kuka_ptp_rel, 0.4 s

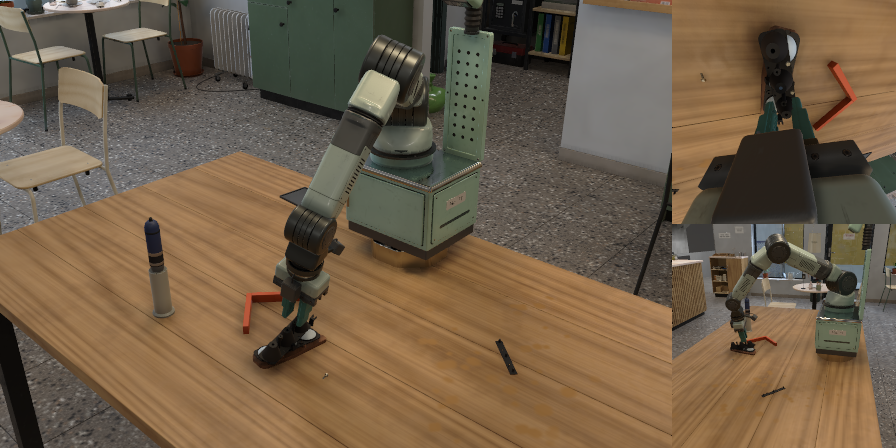R joints -37 59 -24 92 9 42 3, 481 95 86, -6 -29 -96, 21 -94 27, 24. Camera 1294 985 883, -65 -62 -45, -69 73 -1

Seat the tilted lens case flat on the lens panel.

PTP_REL {A1 0.62, A2 1.30, A3 0.42, A4 0.02, A5 0.17, A6 -1.42, A7 -0.18}
